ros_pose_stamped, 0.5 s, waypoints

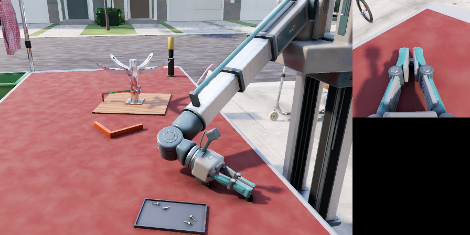R 493 579 29, -67 70 -25, 72 69 0, 6. Base. Camera 783 1169 456, -19 -91 -36, -98 20 0
pose: {position: {x: 0.4927, y: 0.5787, z: 0.0287}, orientation: {x: -0.310, y: -0.726, z: -0.239, w: 0.566}}
gripper: {position: 0.0062}
base: {forward: 0.0000, left: 0.0000, turn_left: 0.000}

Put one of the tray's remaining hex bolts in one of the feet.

pose: {position: {x: 0.4927, y: 0.5787, z: 0.0287}, orientation: {x: -0.307, y: -0.729, z: -0.240, w: 0.562}}
gripper: {position: 0.0203}
base: {forward: -0.0001, left: -0.0004, turn_left: 0.000}
